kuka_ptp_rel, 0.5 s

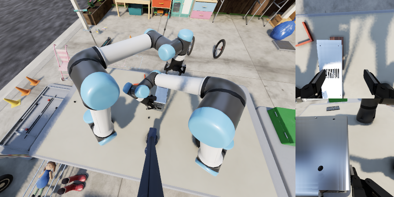R joints 60 28 91 78 110 -19, 250 14 115, 0 -70 -71, -100 4 -4, 20. L joints 40 19 77 96 90 37, 458 -84 283, 0 1 -100, -4 -100 -1, 85. Camera -95 12 846, 48 9 -87, 18 -98 0

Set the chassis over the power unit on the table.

R: PTP_REL {A1 -0.17, A2 1.44, A3 -0.74, A4 -0.57, A5 0.53, A6 0.25}
R: GRIP(0.0)
